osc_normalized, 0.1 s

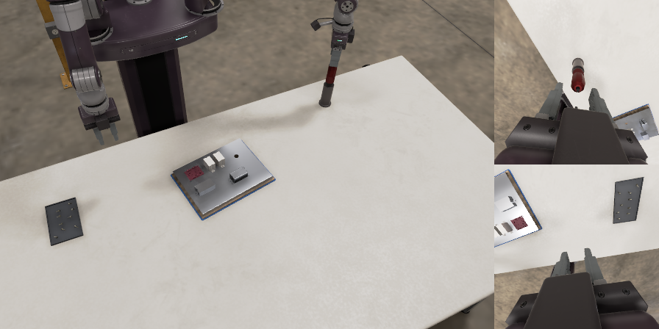R 392 -248 247, -1 0 -100, 0 -100 0, 30. L 324 567 221, -1 0 -100, 82 -57 -1, 52. Base. Camera 1300 -242 1193, -55 27 -79, 42 91 2

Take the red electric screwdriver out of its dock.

[0.000, 0.000, 0.000, 0.000, 0.000, 0.000, 0.35, 0.010, -0.008, -0.056, 0.000, 0.000, 0.014, -0.11, 0.000, 0.000, 0.000]
